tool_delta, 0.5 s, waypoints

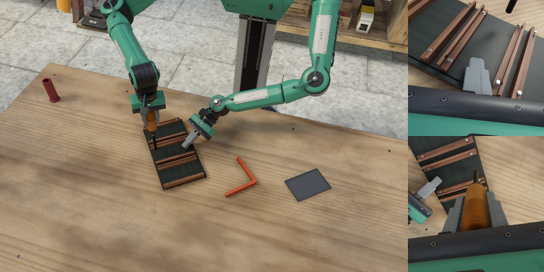R -183 912 820, 0 100 -1, -97 0 -22, 33. L -69 1092 856, -66 51 -55, -64 0 77, 0. Base. Camera 1122, 0 77 64, 100 0 0

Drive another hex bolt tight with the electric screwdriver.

R463502500501499500490 L490499504500497499503 B500500501
